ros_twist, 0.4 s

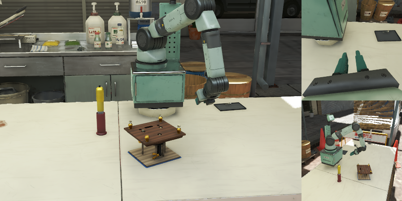R 206 184 124, -80 -10 -59, -21 97 13, 26. Camera 1838 -211 707, -94 9 -33, 9 100 1

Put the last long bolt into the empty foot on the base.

twist: {linear: {x: -0.159, y: 0.134, z: -0.050}, angular: {x: 0.02, y: -0.05, z: 0.76}}
gripper: {position: 0.026}
